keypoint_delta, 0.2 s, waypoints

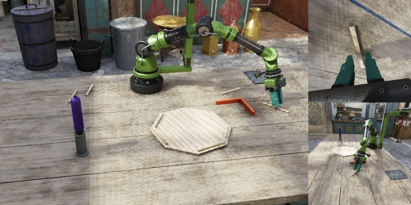R 564 734 1284, 25 94 -23, 68 0 73, 26. Camera 1527, 0 50 87, 100 -1 0

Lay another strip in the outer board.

R500509500
